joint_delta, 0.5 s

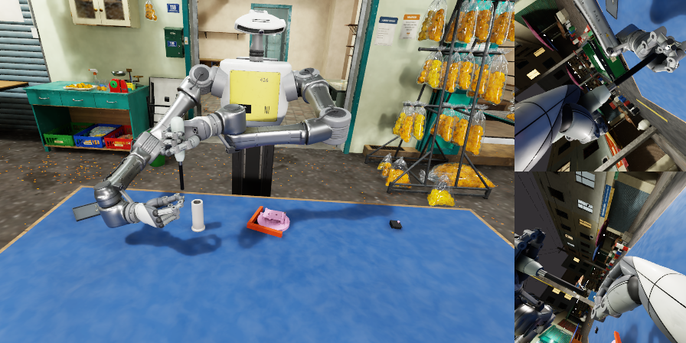R joints 36 33 -15 57 141 -77 4, 667 -183 177, -44 86 26, 89 45 1, 0, tips 19 45 122, 20 56 123, 7 48 68, -11 46 60. L joints 75 25 -77 93 -6 -34 -5, 728 -192 356, 98 -20 -9, 21 97 11, 0, tips 19 -51 133, 17 -65 134, 7 -43 81, -10 -38 75. Torso joints 714. Base. Camera 1391 39 628, -90 -1 -43, -3 100 5

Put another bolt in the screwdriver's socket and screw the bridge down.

R501500499500499500500500t501508496i502493496m500500500r500499501 L481496502490487523498500t500498499i500502500m500499495r500496493 B500500500
